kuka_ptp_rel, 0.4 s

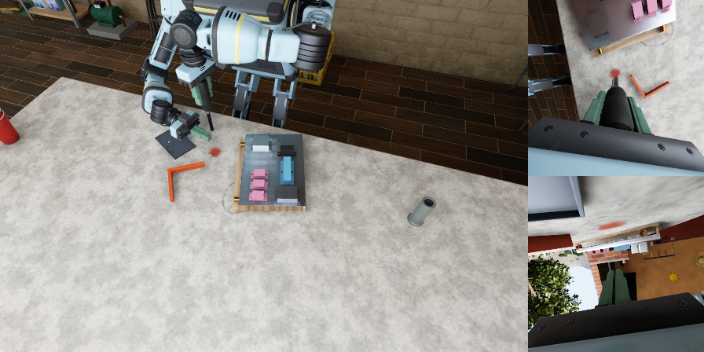R joints 50 31 -39 106 101 -43 115, 471 -10 81, 17 97 -15, -99 16 -5, 2. L joints 134 15 -86 93 -75 98 -24, 472 16 267, 0 1 -100, 97 -23 0, 37. Torso joints 374. Base. Camera 1093 458 857, -55 -23 -81, -34 94 -3

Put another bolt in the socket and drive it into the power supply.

R: PTP_REL {A1 -1.11, A2 -2.70, A3 0.30, A4 -1.50, A5 1.98, A6 1.06, A7 -1.26}
R: GRIP(0.0)
L: PTP_REL {A1 -1.31, A2 -0.27, A3 -0.80, A4 0.61, A5 -1.30, A6 -1.20, A7 0.52}
L: GRIP(27.3)
